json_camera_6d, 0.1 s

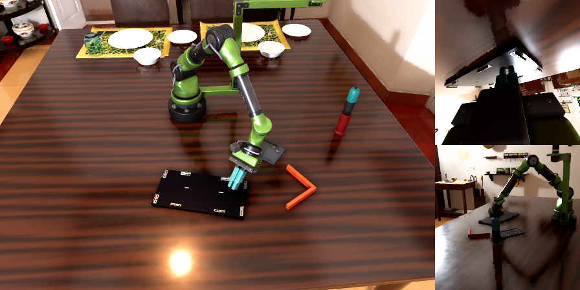R 55 136 1054, -41 89 18, 77 45 -46, 6. Camera 865, 0 -71 -70
{"arm": {"position": [0.055, 0.136, 1.054], "rotation": [0.490, 0.045, 0.871, 0.769, 0.448, -0.456], "gripper": 0.006}}

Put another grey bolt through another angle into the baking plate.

{"arm": {"position": [0.056, 0.136, 1.054], "rotation": [0.490, 0.046, 0.870, 0.769, 0.447, -0.456], "gripper": 0.025}}
